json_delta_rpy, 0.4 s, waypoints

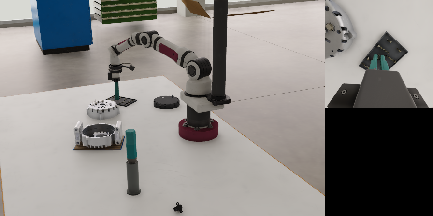R 215 -514 789, 1 -1 -100, -30 -95 0, 8. Camera 748 1583 1561, -32 -87 -36, -93 36 -2

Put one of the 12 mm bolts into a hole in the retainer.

{"arm": {"position": {"x": -0.1, "y": -0.2, "z": -3.4}, "rotation": {"roll": 0.1, "pitch": 0.0, "yaw": -3.9}, "grip": 0.00}}
